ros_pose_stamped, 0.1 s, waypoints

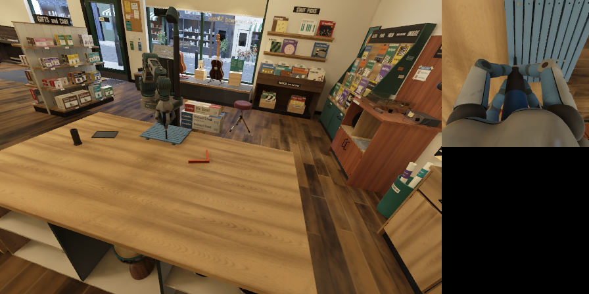R 526 357 155, -1 -1 -100, -72 70 0, 25, tips 0 -23 156, 23 0 155, 0 22 156, -21 0 156. Base. Camera 1580 959 695, -84 -16 -51, -24 96 10
pose: {position: {x: 0.5255, y: 0.3572, z: 0.1547}, orientation: {x: 0.390, y: -0.921, z: 0.005, w: 0.008}}
gripper: {position: 0.0252}
thumb: {thumb_x: 0.0000, thumb_y: -0.0226, thumb_z: 0.1558}
index: {index_x: 0.0226, index_y: 0.0000, index_z: 0.1552}
middle: {middle_x: 0.0000, middle_y: 0.0216, middle_z: 0.1563}
ring: {ring_x: -0.0215, ring_y: 0.0000, ring_z: 0.1562}
base: {forward: 0.0000, left: 0.0000, turn_left: 0.000}

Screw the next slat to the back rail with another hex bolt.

pose: {position: {x: 0.5245, y: 0.3567, z: 0.1597}, orientation: {x: 0.390, y: -0.921, z: 0.004, w: 0.009}}
gripper: {position: 0.0105}
thumb: {thumb_x: 0.0000, thumb_y: -0.0058, thumb_z: 0.1469}
index: {index_x: -0.0074, index_y: -0.0040, index_z: 0.1352}
middle: {middle_x: 0.0030, middle_y: -0.0014, middle_z: 0.1433}
ring: {ring_x: 0.0024, ring_y: -0.0040, ring_z: 0.1424}
